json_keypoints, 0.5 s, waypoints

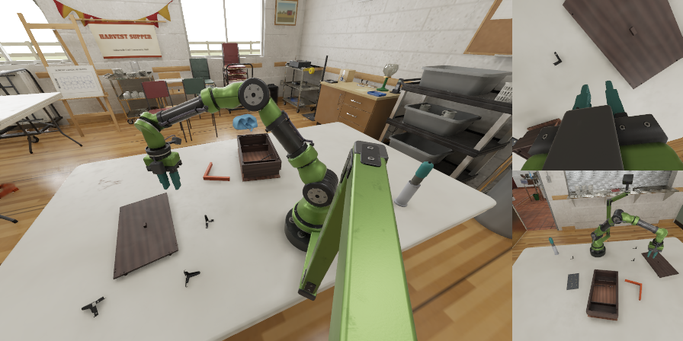R 479 122 146, -3 3 -100, 93 36 -2, 30. Camera 16 421 561, 33 -73 -60, -91 -41 0
{"arm": {"points": [483.5, 117.4, 266.3, 456.0, 112.5, 147.0, 502.6, 130.6, 146.0]}}

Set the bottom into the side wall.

{"arm": {"points": [499.1, 263.8, 203.6, 484.0, 243.2, 83.7, 514.1, 283.0, 83.5]}}
